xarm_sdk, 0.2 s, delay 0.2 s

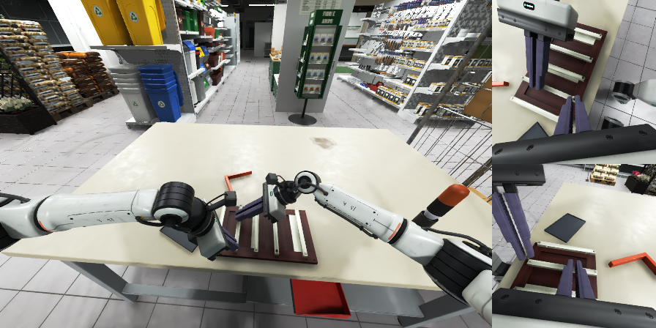R 495 51 38, -1 75 -66, 100 1 0, 7. L 386 60 54, 18 -34 -92, -87 -49 1, 6. Base. Head 4 38. Camera 155 6 530, 79 5 -61, 7 -100 0
right.set_servo_cartesian([494.7, 50.9, 37.9, 179.9, -48.7, 90.6])
right.set_gripper_position(47)
left.set_servo_cartesian([386.1, 60.3, 53.7, 179.6, -22.5, -60.2])
left.set_gripper_position(41)
base.move(0.0, 0.0, 0.0)
head.move(3.9, 37.9)

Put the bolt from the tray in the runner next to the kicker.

right.set_servo_cartesian([494.1, 49.3, 31.2, 180.4, -47.9, 90.3])
right.set_gripper_position(57)
left.set_servo_cartesian([386.7, 60.3, 48.4, 179.6, -22.6, -60.1])
left.set_gripper_position(0)
base.move(0.0, -0.1, 0.0)
head.move(3.8, 37.9)
